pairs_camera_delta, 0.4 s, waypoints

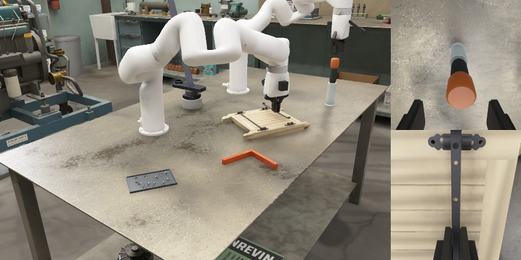R 343 -103 1531, 3 92 39, 94 -16 31, 6. L 648 -371 1636, 3 92 39, -64 32 -70, 62. Camera 596, -3 -92 -39

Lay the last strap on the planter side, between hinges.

R: position x=+3 y=+9 z=-4 grip=-5
